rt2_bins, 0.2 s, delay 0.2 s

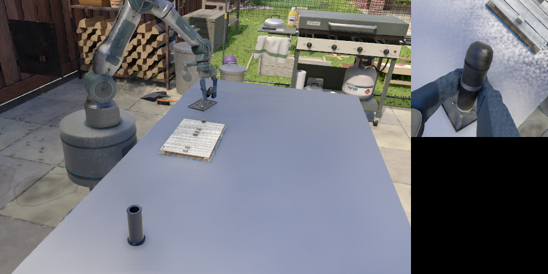R 444 293 68, 20 -23 -95, -87 -50 -6, 27. Base. Camera 831 -1269 668, -21 87 -45, 97 26 4

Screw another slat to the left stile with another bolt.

0 126 128 129 120 142 117 255 128 128 128
